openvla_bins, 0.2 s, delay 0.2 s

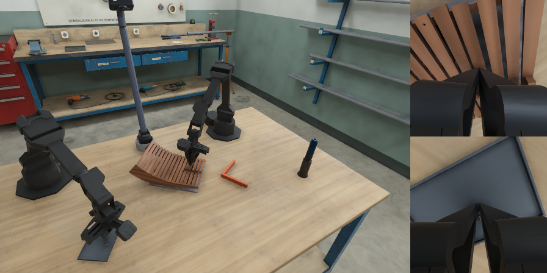R -344 341 801, -23 77 60, 42 -47 77, 2. L -68 128 1091, -16 93 32, 88 29 -39, 0. Camera 751, 4 -84 -54

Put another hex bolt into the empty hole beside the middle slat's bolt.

128 128 128 128 128 128 65 128 128 128 128 128 128 0
